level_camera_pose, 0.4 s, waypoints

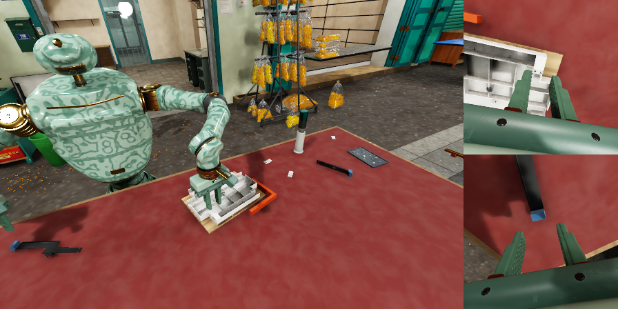R -734 529 398, -9 100 0, 4 0 -100, 44. L -81 495 471, 0 100 -1, -79 0 -61, 25. Base. Camera 598, -3 55 83, 100 5 0
R317632350491600500504500400044 L480624368500600499421500439025 B500500500

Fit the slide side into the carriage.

R317637350491600500504500400037
